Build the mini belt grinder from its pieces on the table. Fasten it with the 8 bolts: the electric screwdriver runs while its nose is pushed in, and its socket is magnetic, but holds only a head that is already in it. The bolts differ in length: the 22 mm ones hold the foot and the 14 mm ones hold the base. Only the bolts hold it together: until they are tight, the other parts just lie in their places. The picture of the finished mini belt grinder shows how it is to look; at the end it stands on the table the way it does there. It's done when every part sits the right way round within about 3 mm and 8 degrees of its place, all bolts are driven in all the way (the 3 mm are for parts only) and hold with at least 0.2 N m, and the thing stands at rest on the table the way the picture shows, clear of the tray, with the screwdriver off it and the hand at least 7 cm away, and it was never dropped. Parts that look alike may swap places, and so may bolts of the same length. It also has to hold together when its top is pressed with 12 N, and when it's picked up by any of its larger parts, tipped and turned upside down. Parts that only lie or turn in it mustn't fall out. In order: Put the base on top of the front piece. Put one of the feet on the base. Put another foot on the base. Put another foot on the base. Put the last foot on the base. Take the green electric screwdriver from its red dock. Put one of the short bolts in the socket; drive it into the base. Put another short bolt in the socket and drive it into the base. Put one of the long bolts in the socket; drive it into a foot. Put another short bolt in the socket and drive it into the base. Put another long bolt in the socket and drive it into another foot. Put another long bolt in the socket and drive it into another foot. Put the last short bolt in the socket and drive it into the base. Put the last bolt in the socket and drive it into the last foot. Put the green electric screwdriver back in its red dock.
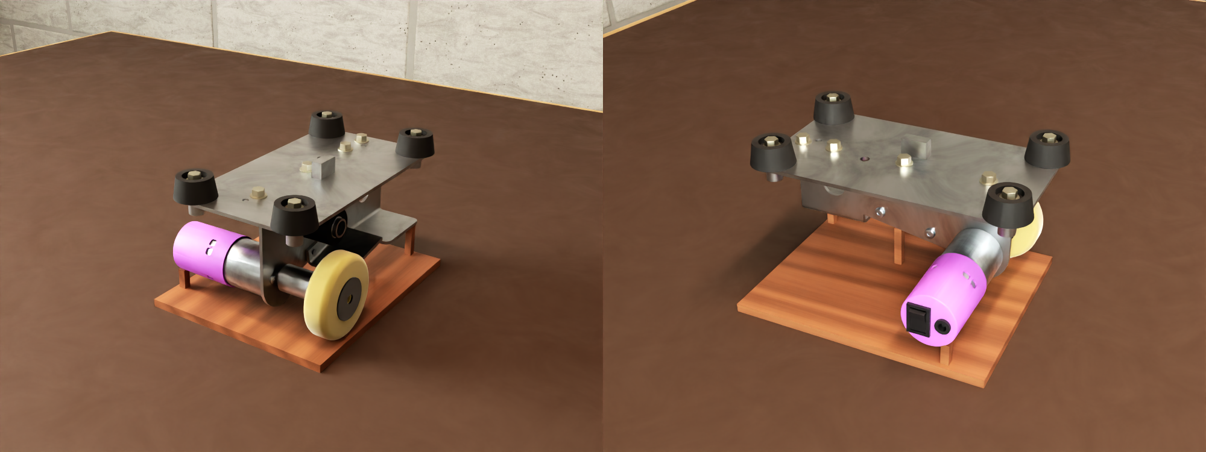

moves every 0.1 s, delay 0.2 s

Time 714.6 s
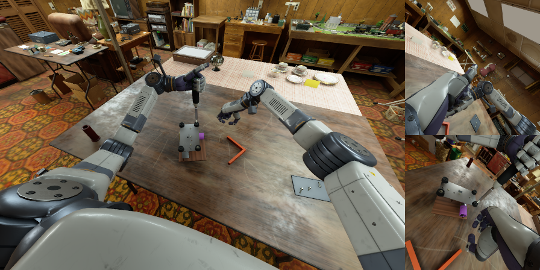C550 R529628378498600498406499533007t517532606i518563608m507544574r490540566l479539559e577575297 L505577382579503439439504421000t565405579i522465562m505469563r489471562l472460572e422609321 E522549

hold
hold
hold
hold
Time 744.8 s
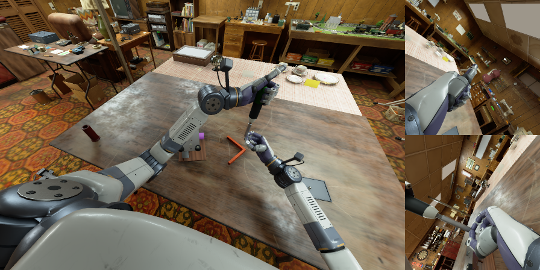C550 R543619350408480533532507594000t518541606i519554608m507545562r490543556l478542551e594629231 L560563342589504455455504411000t565405579i522465562m505469562r489471561l472460572e451620316 E522549

R500501501500483500500 L498500498500509501500
R500500501500482500500t501510495 L498499496500510500500
R500500500500484500500 L497499496500509500500e494492508
R500499500500490500500 L498499497501506500500t497499500
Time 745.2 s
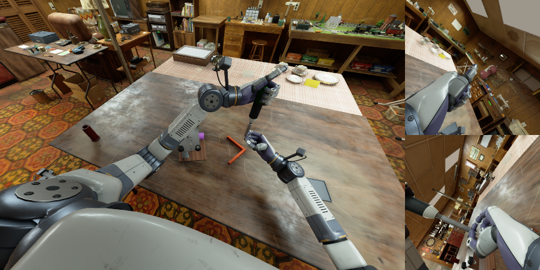C550 R543619350403480516515506599000t518540606i519554607m507545562r490543556l478542551e597626236 L560562340585505447447504415000t565405579i522465562m505469562r489471561l472460572e449617319 E522549

L499499499t494497499
Lt494497499
Lt494497499
hold
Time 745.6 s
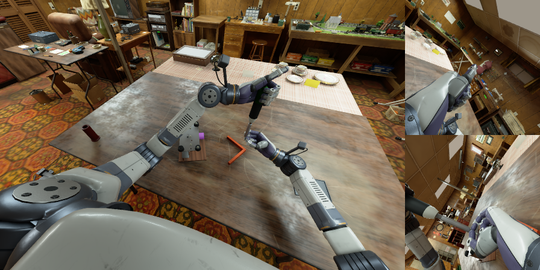C550 R543619349402479502500507600000t518540607i519554607m507545562r490543556l478542551e598623242 L559562339580504440440505420000t563404579i522464562m505469562r489471561l472460572e447615321 E522549

hold
Lt500500501
Lt503502501
Lt506503501
Lt506503501
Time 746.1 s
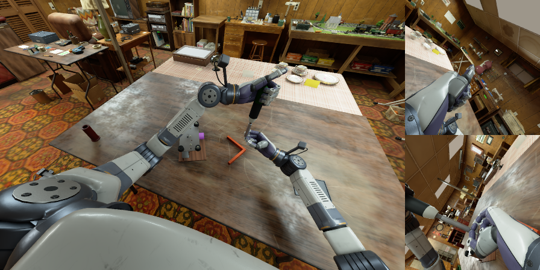C550 R543619350402479502501506600000t518540607i519554607m507545562r490543556l478542551e598623243 L559562339580504440440505420000t558401579i522464562m505469562r489471561l472460572e447615321 E522549

R500500500
hold
Ri503488491
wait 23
Rt500510494
hold
hold
hold
hold
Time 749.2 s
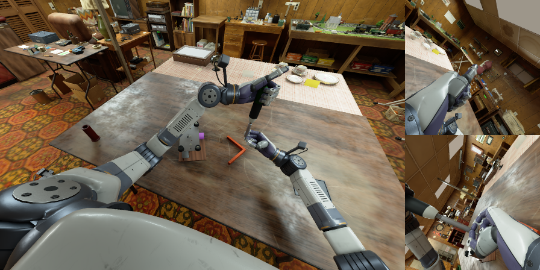C550 R543619350402479502501506600000t518540607i519554607m507545562r490543556l478542551e598623243 L559562339580504440440505420000t565405580i522464562m505469562r489471561l472460572e447615321 E522549

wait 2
R500501500t500507496i502492494
Rt500502499i500498499
R500502500t500498500i500502500
R500501499t500496500i499504500 L500499500
R501501499t500492500i499507500m500500501r500499501l500500501
R503500500t500492501i499507500m500499505r500498503l501498503
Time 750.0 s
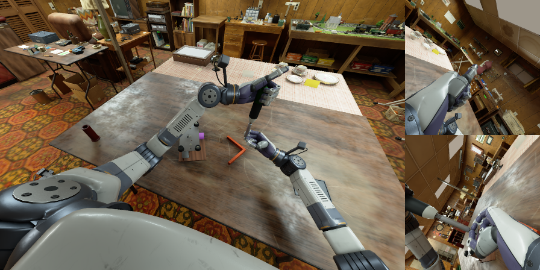C550 R543620350402480502501507600000t518540606i519555607m507545562r490543556l478542551e598623243 L559562339580504440440505420000t565405580i523464562m505469562r489471561l472460572e447615321 E522549

R508501500t499495500m500499508r500497504l501497504
R515500499i500502500m499499508r500499506l500499503
R519501499500499499500m499500506r500499504l500500502e509493501
R517500501502496496500m500500504l500500502
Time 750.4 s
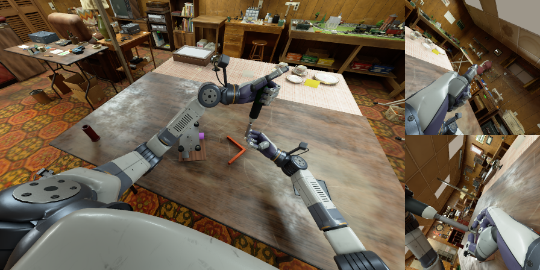C550 R546620350402479502501507600007t518532607i518563607m507544568r490541559l479539554e598623243 L559562339580504440440505420000t565405580i523464562m505469562r489471561l472460572e447615321 E522549

R510499504504493492500m500500502r500500502 L497500500
R499498506505490488500m500500502r500500502l500500502 L489501500500500501500
R490497507506488486500r500500502 L480501500
R486496507507488486500r500500502l500500502 L470501500
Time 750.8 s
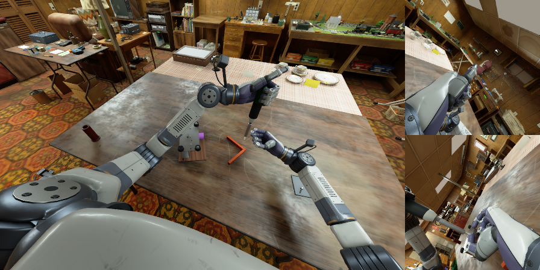C550 R551620350401487495494503600007t517532606i518563607m506544573r490540563l478539556e601620246 L558563339580504440440505420000t565405580i523464562m505469562r489471561l472460572e447615321 E522549

R486496507507488486500l501500502 L463501500
R486497507506488485500 L460501501
R486498507506488485500 L460501501
R486497507507488485500 L460501501
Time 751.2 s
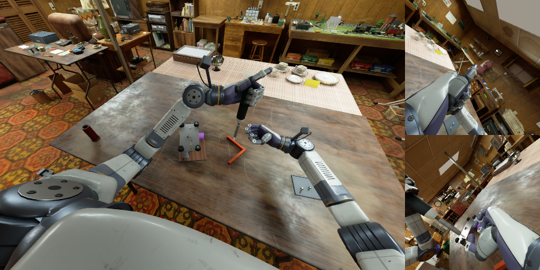C550 R546620352403508478477497597007t517532606i518563607m506544574r490540566l479539559e602613257 L546563340580504440440504420000t565405580i523464562m505469562r489471561l472460572e437616319 E522549

R486497507507488486500 L460502500
R485496506507488486500 L460502500
R484496506507488485500 L459502500500501501500
R485496506507488485500 L459501500
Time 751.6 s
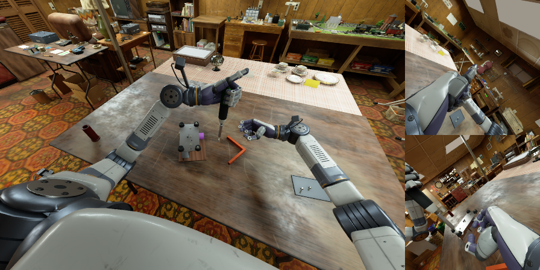C550 R541620355412530463460495592007t517532606i518563607m506544574r490540566l479540559e600606268 L529564340580504440440504420000t565405580i523464562m505469562r489471561l472460572e423616314 E522549

R484497506506488485500 L459502499
R484498506506487485500 L459503499
R484498506507487486500e486476524 L460505499
R483498506509488487500 L461507499
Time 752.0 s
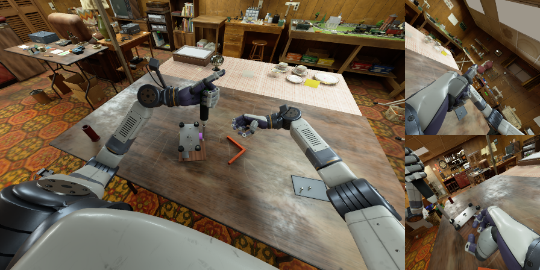C550 R535619357428551453444497583007t517532606i518563607m506544574r490540566l479540559e596597278 L512565340580505440440504420000t565405580i523464562m505469562r489471561l472460572e411616307 E522549

R483499506511489489500 L463510500
R481500505513488491500 L466511501
R481501504513488492500 L470513501
R480501505514488492500 L478515501
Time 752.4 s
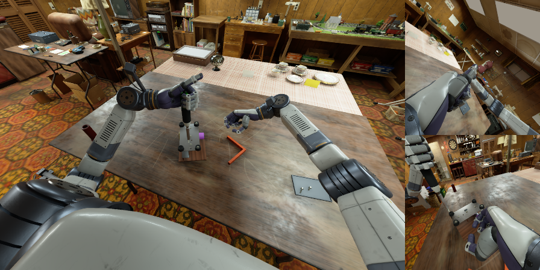C550 R528619359446568450430497572007t517532606i518563607m506544574r490540566l479540559e590589287 L496568340580505440440504420000t565405580i523464562m505469562r489471561l472460572e402616298 E522549

R481502505514489492500 L486516501
R481501504514489493500 L494515500
R481501503514488493500 L499513499
R481501503514488493500
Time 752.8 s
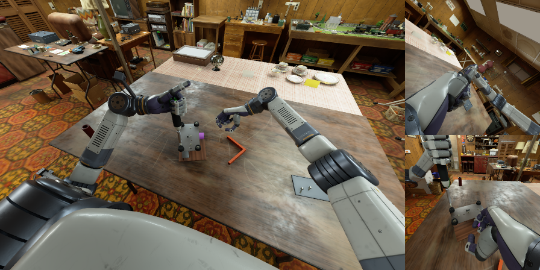C550 R521621361463582457419493558007t517532606i518563607m506544574r490540566l479540559e583585292 L488574340580504440439504420000t565405580i523464562m505469562r489471561l472460572e399618290 E522549

R480501504514488492500e488489507 L500502500
R480502504515488492500e490484508
R480502504515488493500e492482508
R480502503514489493500e491482507
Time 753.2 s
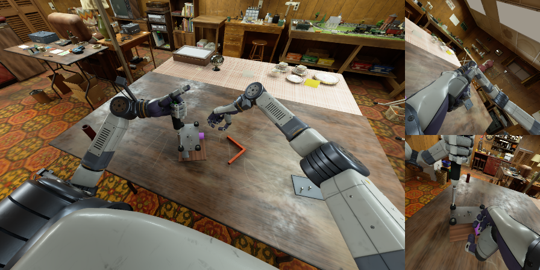C550 R513622363479593470409493541007t517532606i518563607m506544574r490540566l479540559e578582295 L488577340579504439439504421000t565405580i523464562m505469562r489471561l472460572e399619288 E522549

R481502503513490493500e491484507
R483501503512490494500
R485502502510491495500e492491504
R488501502509493496500
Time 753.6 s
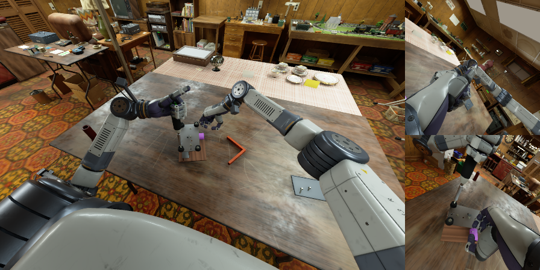C550 R506623366492599486403496525007t517532606i518563607m506544574r490540566l479540559e574575298 L488578340579504439439504421000t565405580i523464562m505469562r489471561l472460572e399619288 E522549

R491501502508494496500
R493501501506495497500
R495500500504497498500
hold
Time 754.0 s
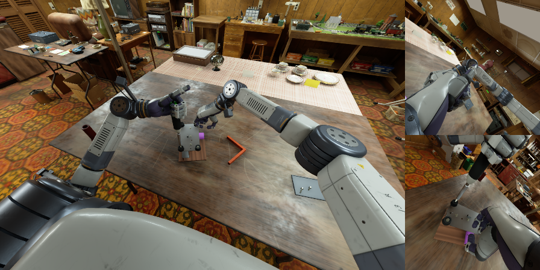C550 R502624367499600498401500515007t517532606i518563607m506544574r490540566l479540559e571572299 L488577340579504439439504421000t565405580i523464562m505469562r489471561l472460572e399619288 E522549

hold
R500500500500500500500
R500500500
hold
hold
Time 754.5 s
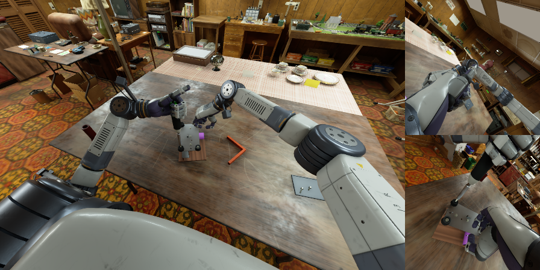C550 R501624367501600500401501513007t517532606i518563607m506544574r490540566l479540559e570571300 L488577340579504439439504421000t565405580i523464562m505469562r489471561l472460572e399619288 E522549

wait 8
L500500499
L500501499
L499502500
L499503500
L500502500
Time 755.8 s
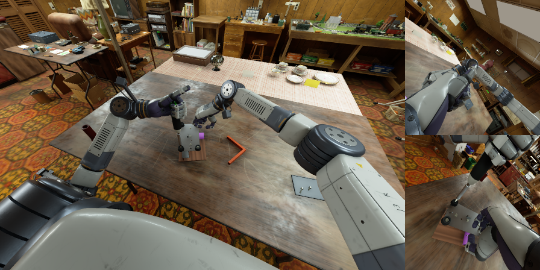C550 R501624367501600500401501513007t517532606i518563607m506544574r490540566l479540559e570571300 L488577340579504439439504421000t565405580i523464562m505469562r489471561l472460572e399619288 E522549

L500501500
L500501500
L500502500
L500502499
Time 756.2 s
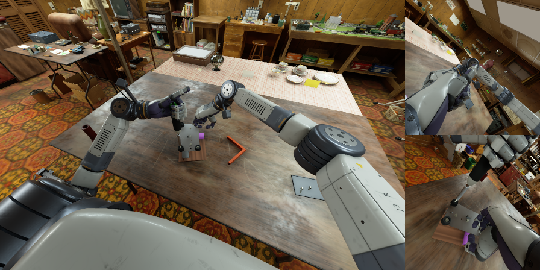C550 R501624367501600500401501513007t517532606i518563607m506544574r490540566l479540559e570571300 L488578340579504439439504421000t565405580i523464562m505469562r489471561l472460572e400620287 E522549

L500502499
L500502499
L500502499
L501502499
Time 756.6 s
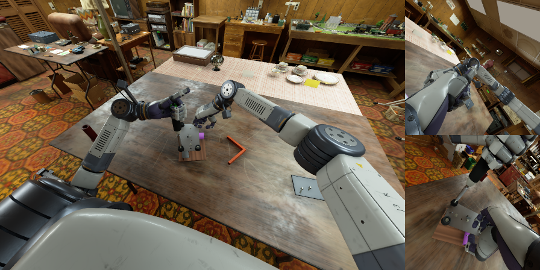C550 R501624367501600500401501513007t517532606i518563607m506544574r490540566l479540559e570571300 L488579340579504439439504421000t565405580i523464562m505469562r489471561l472460572e400620287 E522549

L502502498
hold
L500501499
hold
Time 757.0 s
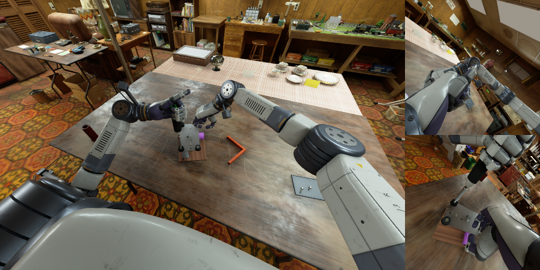C550 R501624367501600500401501513007t517532606i518563607m506544574r490540566l479540559e570571300 L488581340579504439439504421000t565405580i523464562m505469562r489471561l472460572e400621286 E522549

L500501500
L500502500
L500502500
L500502500
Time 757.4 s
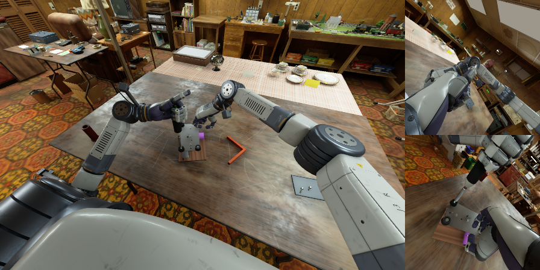C550 R501624367501600500401501513007t517532606i518563607m506544574r490540566l479540559e570571300 L488581340579504439439504421000t565405580i523464562m505469562r489471561l472460572e400621286 E522549

L500502499
L500503499
hold
L500502500
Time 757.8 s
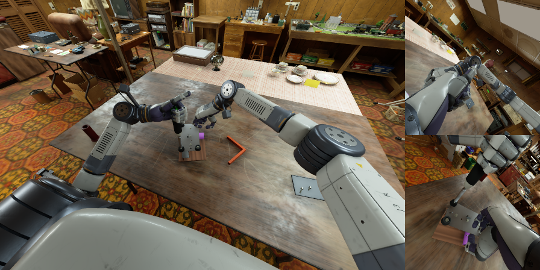C550 R501624367501600500401501513007t517532606i518563607m506544574r490540566l479540559e570571300 L488582340579504439439504421000t565405580i523464562m505469562r489471561l472460572e400621285 E522549

L500499500
hold
hold
hold
hold
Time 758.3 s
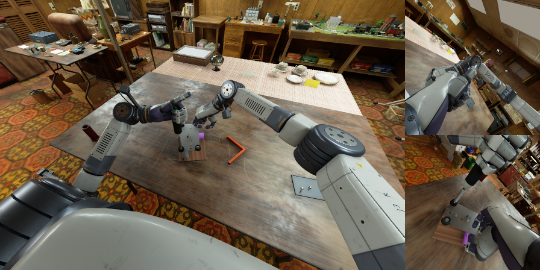C550 R501624367501600500401501513007t517532606i518563607m506544574r490540566l479540559e570571300 L488583340579505439439504421000t565405580i523464562m505469562r489471561l472460572e400621285 E522549

hold
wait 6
L499500500
L498500501
L498501500
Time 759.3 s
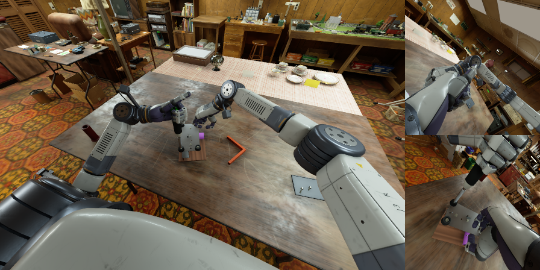C550 R501624367501600500401501513007t517532606i518563607m506544574r490540566l479540559e570571300 L488583340579504439439504421000t565405580i523464562m505469562r489471561l472460572e400621285 E522549

hold
L501500498
hold
L502500499
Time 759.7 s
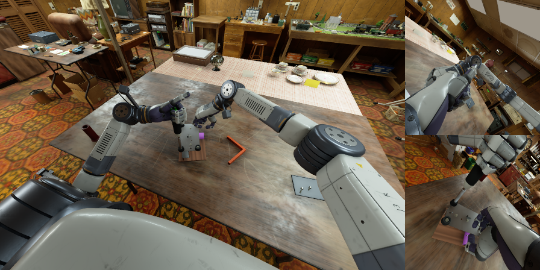C550 R501624367501600500401501513007t517532606i518563607m506544574r490540566l479540559e570571300 L488583340579505439439504421000t565405580i523464562m505469562r489471561l472460572e400621285 E522549

L502500500
L502500501
L501500502
L499500502
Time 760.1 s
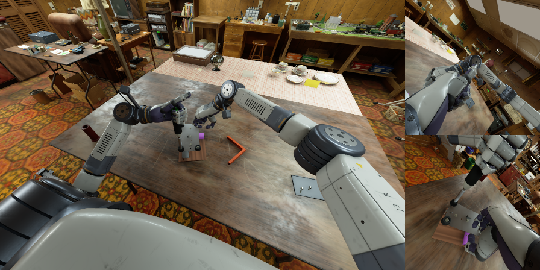C550 R501624367501600500401501513007t517532606i518563607m506544574r490540566l479540559e570571300 L488583339579505439439504421000t565405580i523464562m505469562r489471561l472460572e400621285 E522549

L498500502
L497500501
L497500500
L498500499
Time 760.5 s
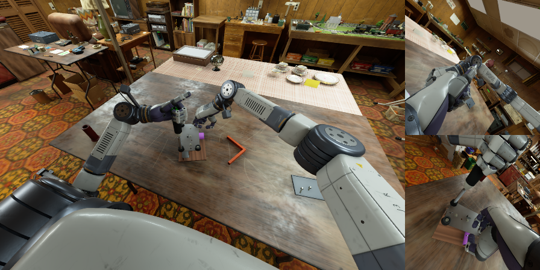C550 R501624367501600500401501513007t517532606i518563607m506544574r490540566l479540559e570571300 L488583340579505439439504421000t565405580i523464562m505469562r489471561l472460572e400621285 E522549

L499500497
L501500497
L502500498
L502500500
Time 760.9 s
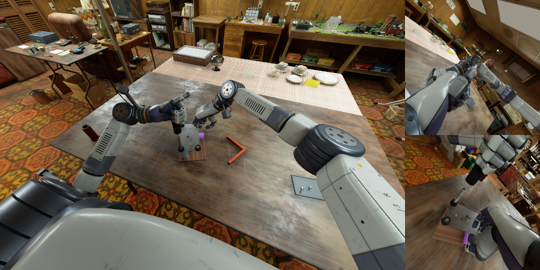C550 R501624367501600500401501513007t517532606i518563607m506544574r490540566l479540559e570571300 L487583339579505439439504421000t565405580i523464562m505469562r489471561l472459572e400621285 E522549

L501500502
hold
hold
hold
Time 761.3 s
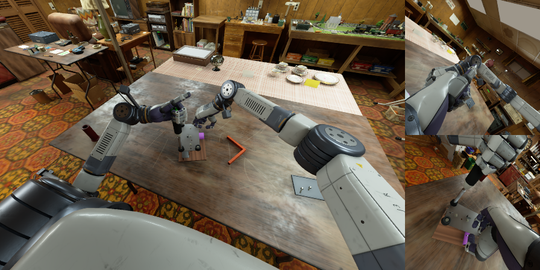C550 R501624367501600500401501513007t517532606i518563607m506544574r490540566l479540559e570571300 L488583340579505439439504421000t565405580i523464562m505469562r489471561l472459572e400621285 E522549

hold
hold
Le506504500
hold
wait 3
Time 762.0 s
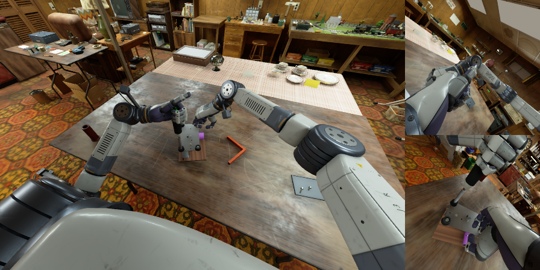C550 R501624367501600500401501513007t517532606i518563607m506544574r490540566l479540559e570571300 L488583340579505439439504421000t565405580i523464562m505469562r489471561l472459572e402622285 E522549

hold
hold
hold
L500501500
L500502500
hold
L500503500
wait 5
L499502501
L499503501
L500504501
hold
hold
